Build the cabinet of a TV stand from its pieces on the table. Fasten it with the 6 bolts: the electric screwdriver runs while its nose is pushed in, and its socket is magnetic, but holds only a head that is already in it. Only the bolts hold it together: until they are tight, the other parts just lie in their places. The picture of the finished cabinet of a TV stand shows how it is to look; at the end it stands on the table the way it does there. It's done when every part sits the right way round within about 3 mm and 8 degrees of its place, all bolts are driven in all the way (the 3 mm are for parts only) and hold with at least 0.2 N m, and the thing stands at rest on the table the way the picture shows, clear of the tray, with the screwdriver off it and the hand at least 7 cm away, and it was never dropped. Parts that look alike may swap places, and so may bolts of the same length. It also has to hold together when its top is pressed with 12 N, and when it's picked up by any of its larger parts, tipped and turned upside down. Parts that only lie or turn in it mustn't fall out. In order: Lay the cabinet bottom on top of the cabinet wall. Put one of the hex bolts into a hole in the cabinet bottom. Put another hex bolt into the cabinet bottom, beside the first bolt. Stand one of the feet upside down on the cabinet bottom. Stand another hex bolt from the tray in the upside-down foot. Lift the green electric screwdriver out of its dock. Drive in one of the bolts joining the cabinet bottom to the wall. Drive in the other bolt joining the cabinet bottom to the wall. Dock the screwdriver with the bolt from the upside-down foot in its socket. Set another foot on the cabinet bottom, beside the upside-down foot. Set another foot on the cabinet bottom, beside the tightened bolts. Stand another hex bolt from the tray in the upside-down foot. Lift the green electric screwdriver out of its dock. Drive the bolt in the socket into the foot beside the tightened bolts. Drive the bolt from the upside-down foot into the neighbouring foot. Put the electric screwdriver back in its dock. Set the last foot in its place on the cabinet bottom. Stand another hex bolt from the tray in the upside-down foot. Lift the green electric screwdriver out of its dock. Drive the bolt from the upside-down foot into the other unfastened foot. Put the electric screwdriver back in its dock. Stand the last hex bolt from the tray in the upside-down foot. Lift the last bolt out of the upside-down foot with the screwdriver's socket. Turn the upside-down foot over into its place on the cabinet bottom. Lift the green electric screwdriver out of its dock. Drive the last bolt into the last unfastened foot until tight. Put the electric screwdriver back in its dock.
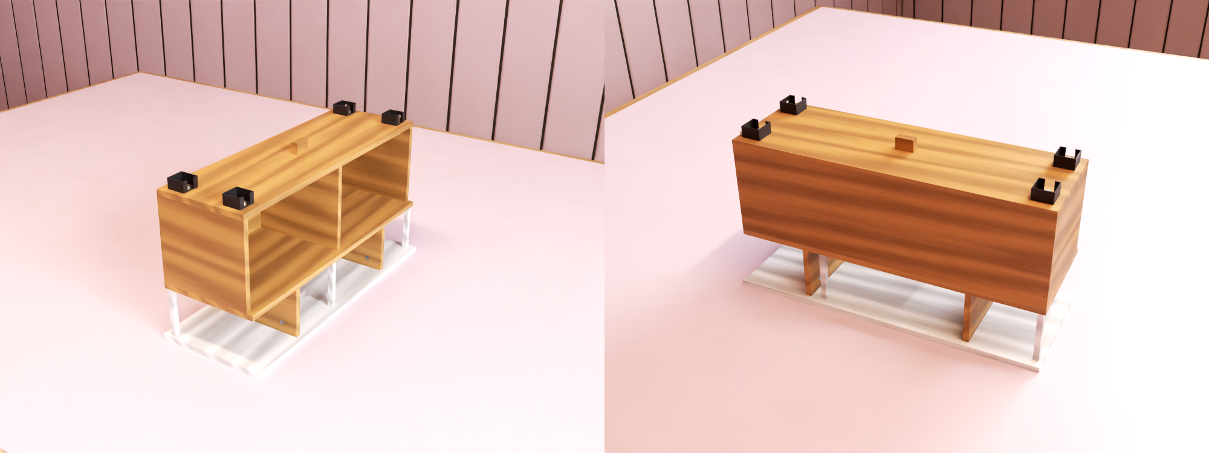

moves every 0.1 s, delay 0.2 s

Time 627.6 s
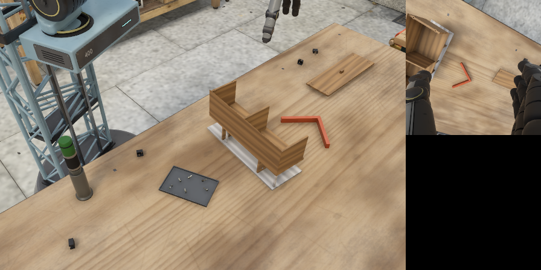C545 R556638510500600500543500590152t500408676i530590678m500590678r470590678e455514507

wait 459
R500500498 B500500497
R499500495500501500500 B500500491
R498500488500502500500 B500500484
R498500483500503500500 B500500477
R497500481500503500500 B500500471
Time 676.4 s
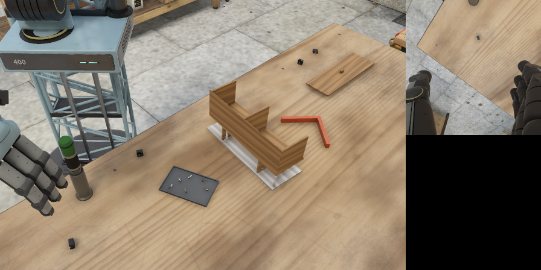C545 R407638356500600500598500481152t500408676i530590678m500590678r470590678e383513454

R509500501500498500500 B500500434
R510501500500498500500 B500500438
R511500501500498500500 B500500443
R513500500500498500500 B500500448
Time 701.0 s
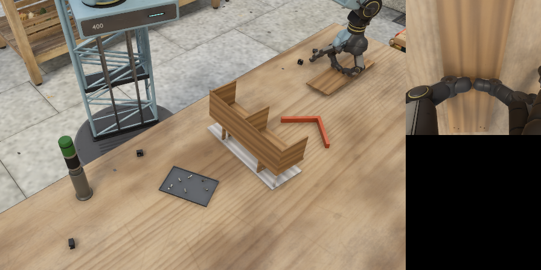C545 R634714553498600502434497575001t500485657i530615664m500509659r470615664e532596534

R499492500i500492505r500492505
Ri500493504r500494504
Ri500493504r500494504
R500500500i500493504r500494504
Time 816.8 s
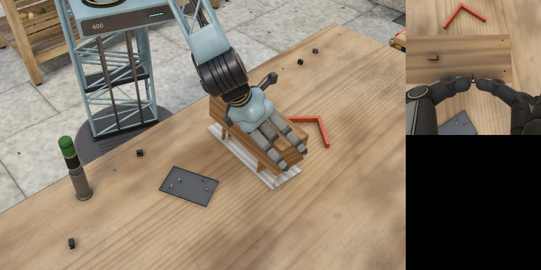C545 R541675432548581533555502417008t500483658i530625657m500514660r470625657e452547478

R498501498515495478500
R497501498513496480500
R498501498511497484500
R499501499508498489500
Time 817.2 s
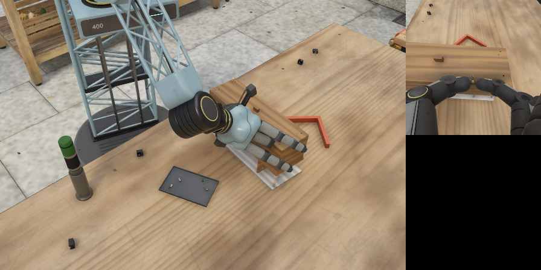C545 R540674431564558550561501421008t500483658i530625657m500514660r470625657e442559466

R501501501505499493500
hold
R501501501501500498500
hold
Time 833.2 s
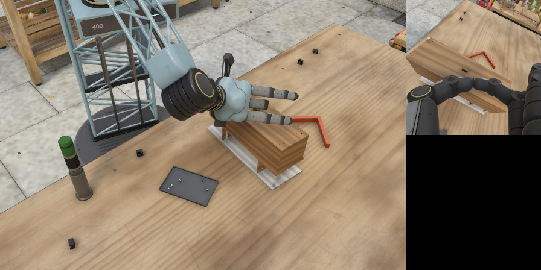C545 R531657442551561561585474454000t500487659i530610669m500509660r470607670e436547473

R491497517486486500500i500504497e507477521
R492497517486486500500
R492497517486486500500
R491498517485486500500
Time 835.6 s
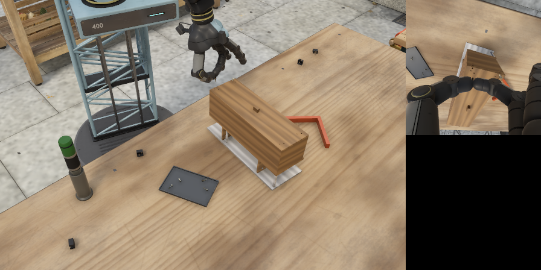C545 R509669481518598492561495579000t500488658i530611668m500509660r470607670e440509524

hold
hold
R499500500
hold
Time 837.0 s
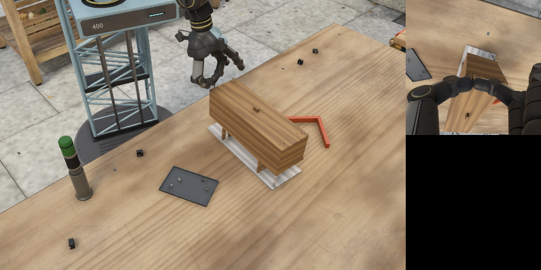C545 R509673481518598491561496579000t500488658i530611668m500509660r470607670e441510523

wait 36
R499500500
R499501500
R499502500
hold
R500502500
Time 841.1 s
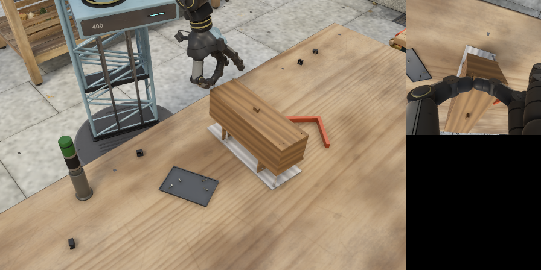C545 R509673481518598491561496579000t500488658i530611668m500509660r470607670e441510523

R500503500
hold
hold
hold
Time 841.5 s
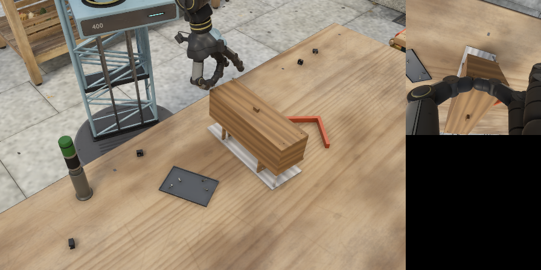C545 R509674481518598492561496579000t500488658i530611668m500509660r470607670e442510522

hold
hold
hold
hold
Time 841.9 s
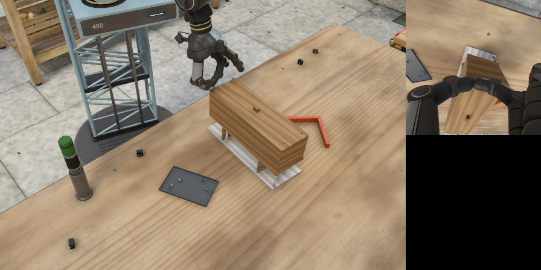C545 R509674481518598491561496579000t500488658i530611668m500509660r470607670e442510522

hold
hold
hold
hold
hold
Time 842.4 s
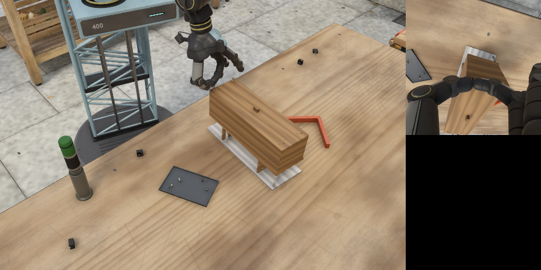C545 R509674481518598491561496579000t500488658i530611668m500509660r470607670e442510522

hold
hold
hold
hold
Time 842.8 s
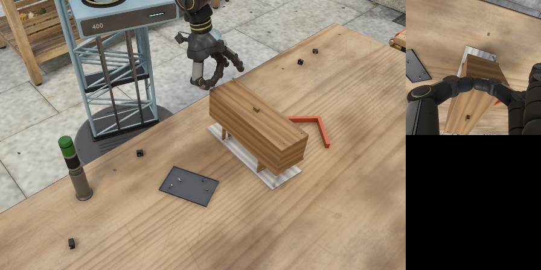C545 R509674481518598491561496579000t500488658i530611668m500509660r470607670e442510522

hold
hold
hold
hold
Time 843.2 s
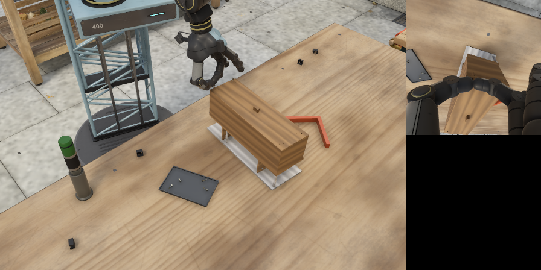C545 R509674481518598491561496579000t500488658i530611668m500509660r470607670e442510522

hold
hold
hold
hold
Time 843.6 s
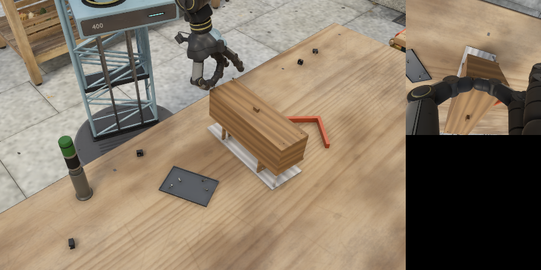C545 R509674481518598491561496579000t500488658i530611668m500509660r470607670e442510522

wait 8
Rt500503498
hold
hold
hold
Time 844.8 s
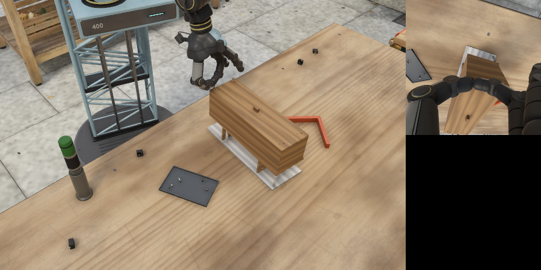C545 R509674481518598491561496579000t500488658i530611668m500509660r470607670e442510522

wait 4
R500501500
R501502500
hold
R500501500
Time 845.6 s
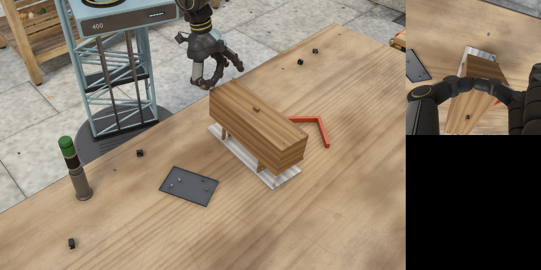C545 R509674481518598491561496579000t500488658i530611668m500509660r470607670e442510522

hold
hold
hold
hold
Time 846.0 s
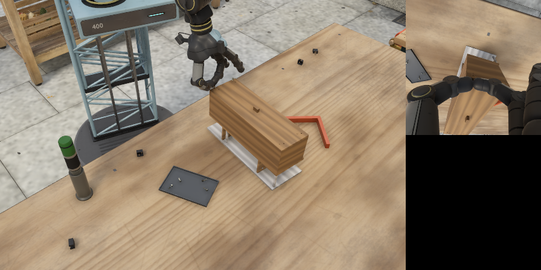C545 R509675481518598491561496579000t500488658i530611668m500509660r470607670e443510522

hold
Ri500504497
Rt500501499i500502499m500498499
Rt500499500i500501500m500501500
hold
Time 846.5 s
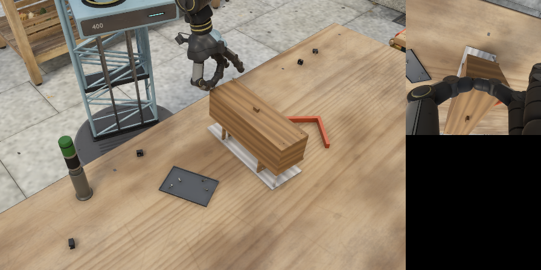C545 R509675481518598491561496579000t500488658i530611668m500509660r470607670e443510522

Rt500499500i500499501
Rt500497500i500504497m500504500r500506496
Rt500496500i500508494m500505500r500512492
Ri500511491r500513491
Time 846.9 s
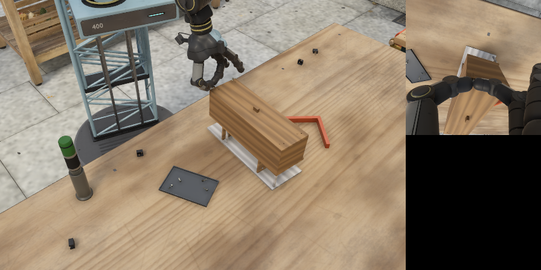C545 R509675481518598491561496579000t500487658i530611668m500510660r470607670e443510522

Ri500507494r500511492
Ri500505495r500508494
Ri500505496
hold
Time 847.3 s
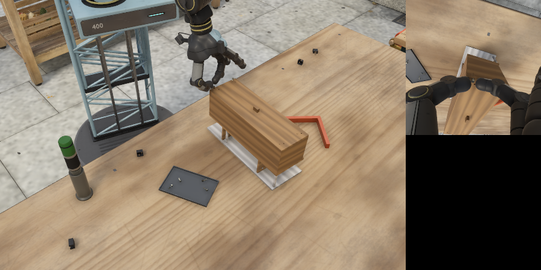C545 R509675481518598491561496579007t500484658i530619662m500514660r470620661e443510522

Ri500503497r500501499
Ri500505496
Ri500505496
Ri500505496
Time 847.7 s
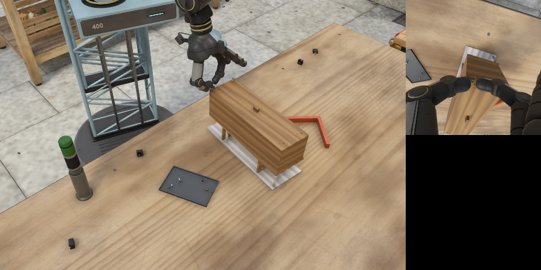C545 R509675481518598491561496579008t500483658i530620661m500514660r470623658e443510522

Ri500504496
Ri500501499
Ri500501499
Ri500503497
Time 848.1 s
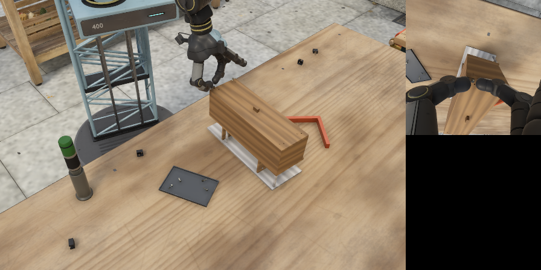C545 R509675481518598491561496579008t500483658i530624658m500514660r470623658e443510522

hold
hold
hold
hold
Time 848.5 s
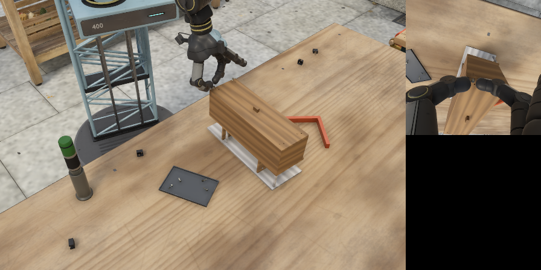C545 R509675481518598491561496579008t500483658i530623659m500514660r470623658e443510522

hold
hold
hold
hold
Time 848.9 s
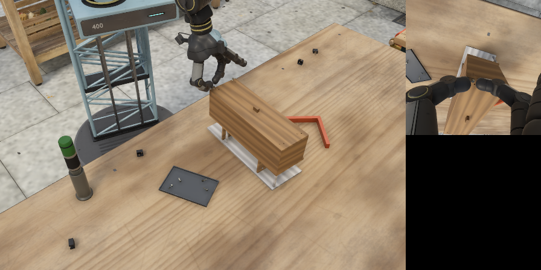C545 R509675481518598491561496579008t500483658i530622659m500514660r470623658e443510522

hold
hold
hold
hold
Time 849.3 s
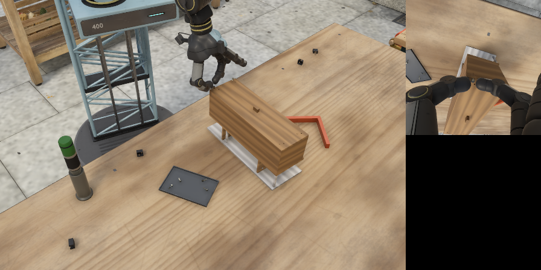C545 R509675481518598491561496579008t500483658i530622659m500514660r470623658e443510522

hold
hold
hold
hold
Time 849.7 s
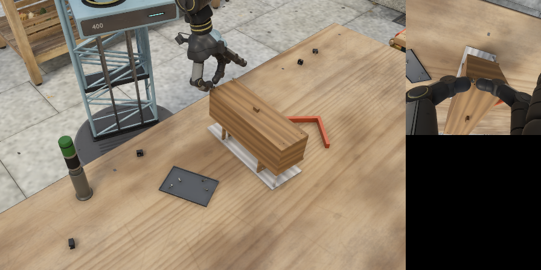C545 R509675481518598491561496579008t500483658i530622659m500514660r470623658e443510522

hold
hold
hold
hold
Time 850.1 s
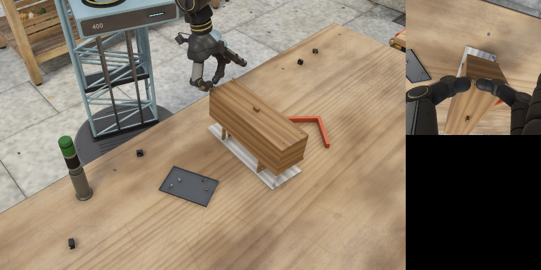C545 R509675481518598491561496579008t500483658i530622659m500514660r470623658e443510522

hold
hold
hold
hold
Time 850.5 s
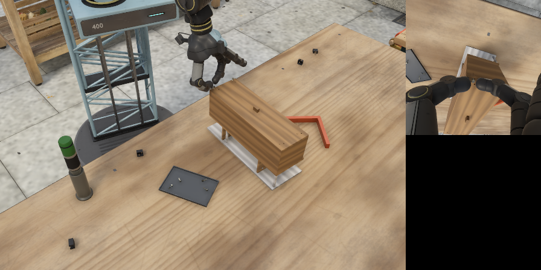C545 R509675481518598491561496579008t500483658i530622659m500514660r470623658e443510522

hold
hold
hold
hold
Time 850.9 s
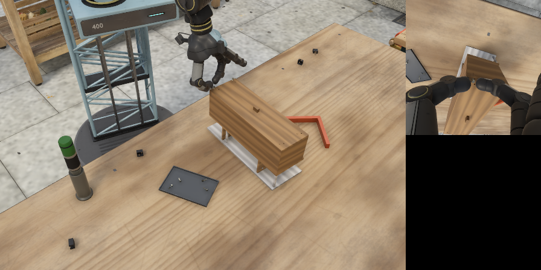C545 R509675481518598491561496579008t500483658i530622659m500514660r470623658e443510522

hold
hold
hold
hold
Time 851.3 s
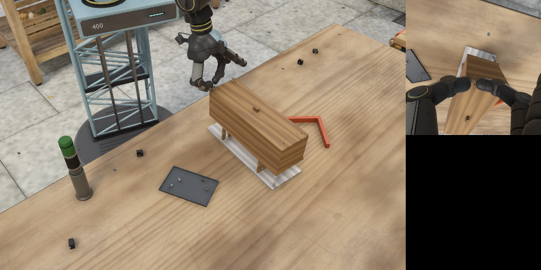C545 R509675481518598491561496579008t500483658i530622659m500514660r470623658e443510522

hold
hold
hold
hold
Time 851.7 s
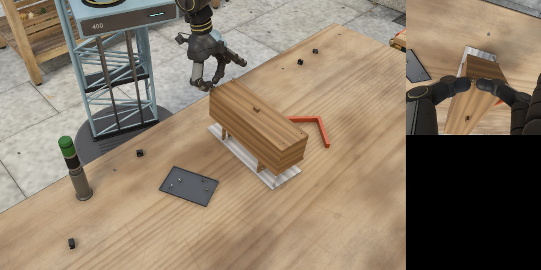C545 R509675481518598491561496579008t500483658i530622659m500514660r470623658e443510522

hold
hold
hold
hold
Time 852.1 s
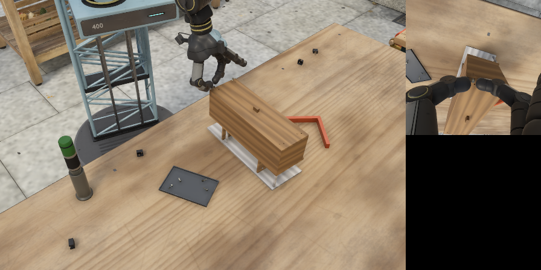C545 R509675481518598491561496579008t500483658i530622659m500514660r470623658e443510522

hold
hold
hold
hold
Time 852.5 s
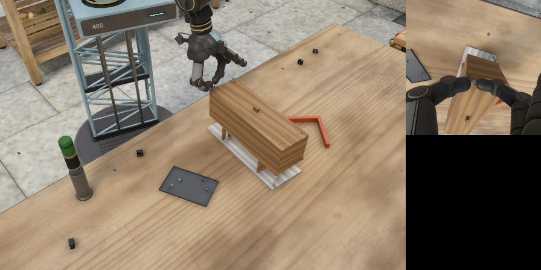C545 R509675481518598491561496579008t500483658i530622659m500514660r470623658e443510522

hold
hold
hold
hold
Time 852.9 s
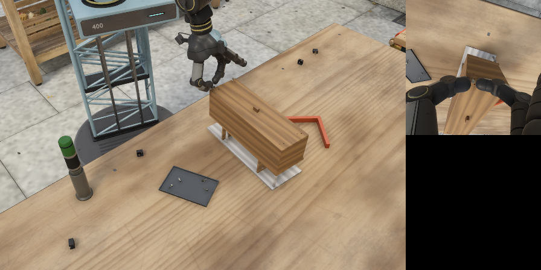C545 R509675481518598491561496579008t500483658i530622659m500514660r470623658e443510522

hold
hold
Rt500499500m500501500
R500495501t500496500m500504500
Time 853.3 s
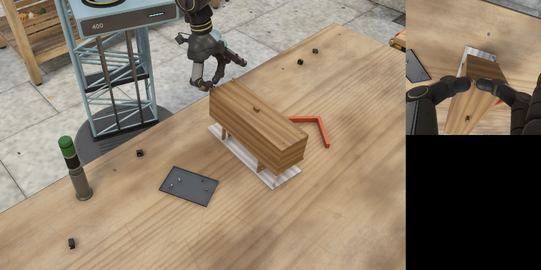C545 R509675481518598491561496579008t500483658i530622659m500514660r470623658e443510522

R502489503t500493500m500507500
R510487511500501500500t500494500
R520489520500503500500
R529493529500505500500e515497519
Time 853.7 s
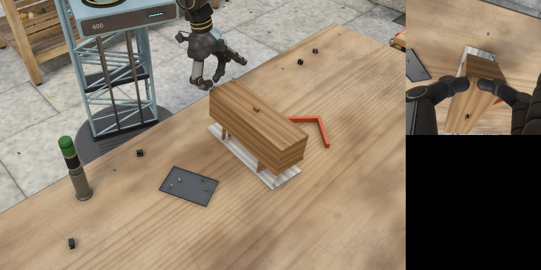C545 R509672482518598491561496579016t500479658i530622659m500519660r470623658e442509525

R533495535499508500500e516499517
R534497536499511500500e518500514
R534499534499513500500e520501512
R532500532499514499500e521503510
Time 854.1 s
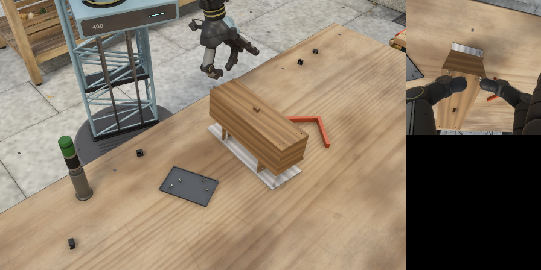C545 R521669494517598489568496573021t500477658i530622659m500521661r470623658e448508532

R531500532499515499500e520504509
R529500532499515499500e520505507
R530501533499515500500e521507504
R532501533499516500500e524508505
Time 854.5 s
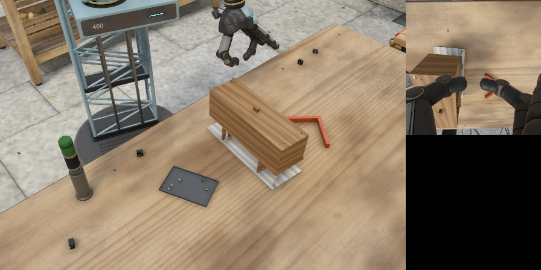C545 R533669505515598485580497560021t500477658i530622659m500521661r470623658e455509535

R533500535499517499500
R533500536499517499500
R534500536498517500500
R534501535498517500500
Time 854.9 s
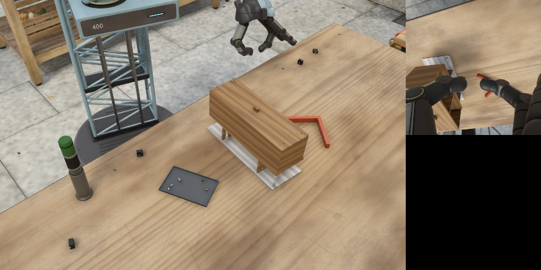C545 R548669520511597479593497537021t500477658i530622659m500521661r470623658e468513540

R536501536499517499500
R535501537499517499500
R535503537499517500500
R534505537498517500500
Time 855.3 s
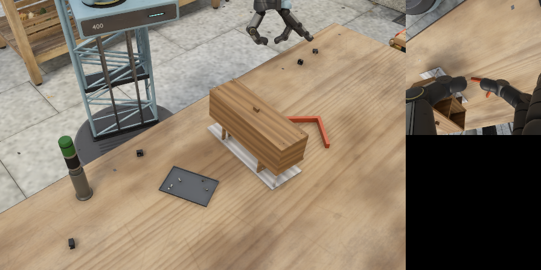C545 R562670535506597476599498513021t500477658i530622659m500521661r470623658e481518548

R534506536498517499500
R533507536498517499500
R533510535499517499500
R534514535499517500500e535529518
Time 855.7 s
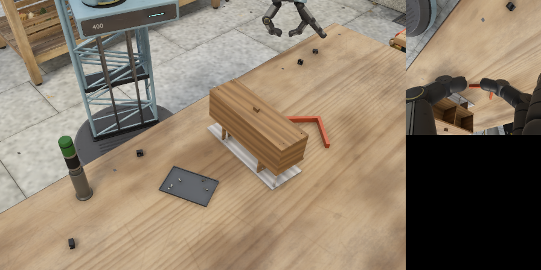C545 R576671550499596473599498488021t500477658i530622659m500521661r470623658e495527556

R533518534498517500500
R532523532498517499500
R527531527498516499500
R521538521499515499500
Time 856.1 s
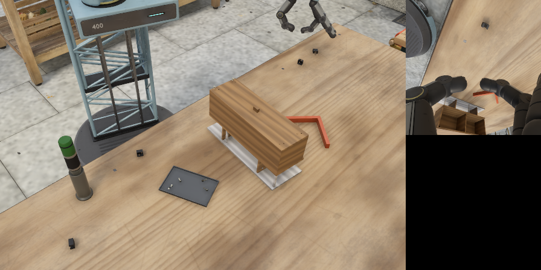C545 R590678564492596472593497464021t500477658i530622659m500521661r470623658e510540564

R514544513499513499500
R510546510499510499500
R507541507500506499500
R505535505500503499500
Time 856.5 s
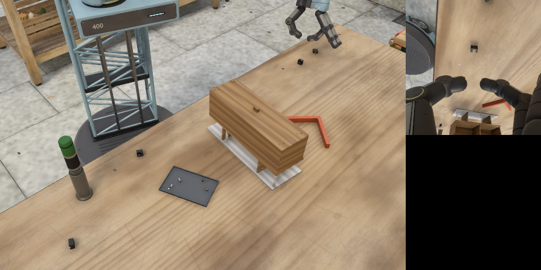C545 R598694572486595472583496445021t500477658i530622659m500521661r470623658e522556571

R503526502
R500519501
R499510500e502505496
hold
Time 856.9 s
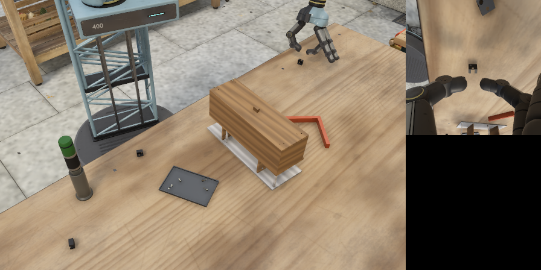C545 R600707574485595472581496441021t500477658i530622659m500521661r470623658e527565573

hold
R500499500
hold
hold
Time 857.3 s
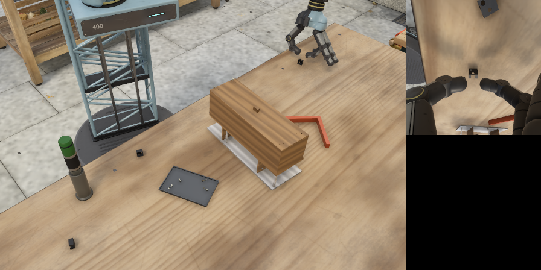C545 R600709574485595472581495442021t500477658i530622659m500521661r470623658e527565572

hold
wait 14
R500502500
R500505499500499500500
R500506499501498500500
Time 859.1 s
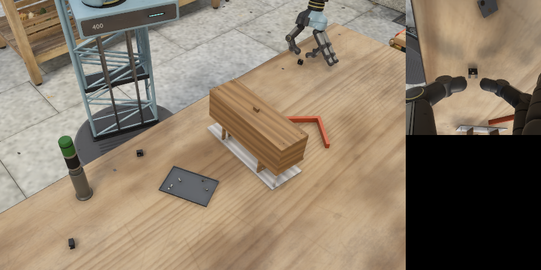C545 R600709573485595472581496442021t500477658i530622659m500521661r470623658e527565571

R499506499
R499506498500499500500
R499506498
R500506499
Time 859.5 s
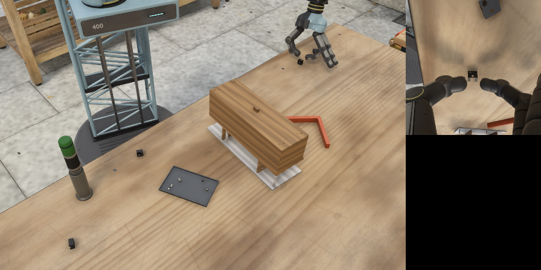C545 R600712573486595473582496443021t500477658i530622659m500521661r470623658e528567571

R500505499
R500504499
R500504500
R499504500
